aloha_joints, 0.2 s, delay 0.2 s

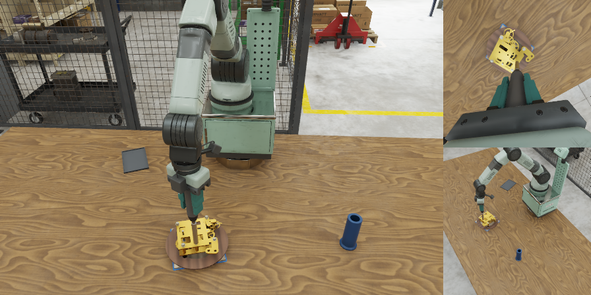R joints 8 39 1 99 -1 42 24, 499 -92 203, 0 0 -100, 50 87 0, 30. Camera 1105 63 806, -82 -10 -57, -10 99 -3
[0.139, 0.678, 0.020, 1.727, -0.019, 0.739, 0.412, 0.32]

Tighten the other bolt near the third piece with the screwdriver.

[0.140, 0.690, 0.020, 1.732, -0.019, 0.724, 0.411, 0.00]
